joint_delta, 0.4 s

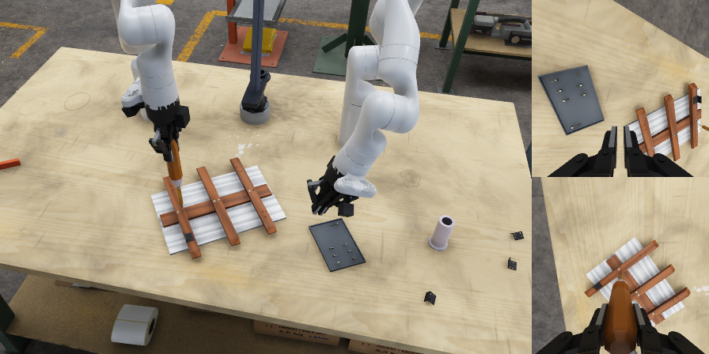R joints 29 25 -1 85 0 69 -123, 472 -89 252, 1 1 -100, -100 5 -1, 30. L joints -16 29 -13 103 -18 51 0, 492 276 158, 1 -34 -94, 28 -90 33, 8. Camera 1254 307 1014, -69 -15 -71, -21 98 0

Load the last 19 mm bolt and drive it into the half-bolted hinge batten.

R500499500499500501500470 L579479588549500464255501
